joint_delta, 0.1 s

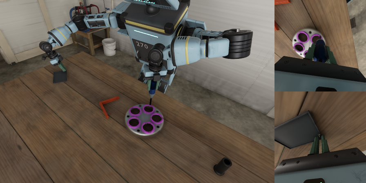R joints 101 69 -98 61 -72 84 33, 430 -572 22, -24 24 -94, -70 -71 0, 9. L joints 145 46 -119 131 -80 72 -57, 377 194 181, 0 0 -100, -71 71 0, 33. Torso joints 403. Base. Camera 962 460 713, -63 -39 -67, -56 83 4

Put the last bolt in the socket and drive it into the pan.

R496497499495501495496501 L500500501499502501499467 B500500500
